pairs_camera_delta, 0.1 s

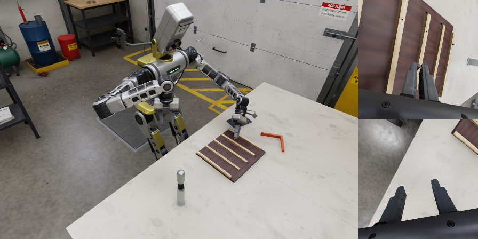R -58 6 1104, 0 77 63, 100 1 -1, 44. L 339 96 1345, -19 98 -7, -59 -17 -79, 6. Base. Camera 1011, 0 -77 -63

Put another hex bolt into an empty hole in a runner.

R: rotation rx=+0.1 ry=+0.0 rz=+0.0 | L: position x=-8 y=+21 z=-31 rotation rx=-7.9 ry=+22.5 rz=-1.5 grip=-6
